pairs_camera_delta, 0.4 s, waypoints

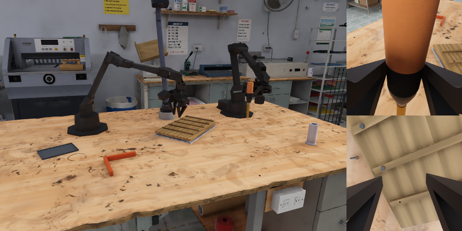R 16 -7 1308, -6 91 41, 62 36 -70, 41. L 391 -101 1282, -62 50 -60, -76 -18 62, 30. Camera 1230, 1 -96 -29

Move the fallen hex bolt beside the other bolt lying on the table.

R: position x=-16 y=-2 z=+26 rotation rx=+0.9 ry=+23.5 rz=+15.8 grip=-4 | L: position x=+0 y=+0 z=+0 rotation rx=+0.4 ry=+0.0 rz=+0.1 grip=-10
